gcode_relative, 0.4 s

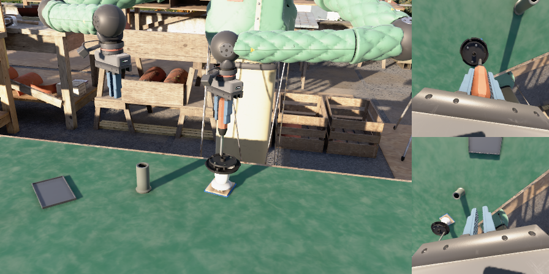R 704 -323 283, 0 0 -100, -50 -87 0, 12. L 674 -3 226, 1 0 -100, -64 -77 0, 29. Base. Camera 1753 144 668, -89 -16 -42, -19 98 3

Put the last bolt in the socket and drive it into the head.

T2 G91 G1 X1.1 Y0.2 Z-2.0 A0.0 B0.0 C0.0 S0.0
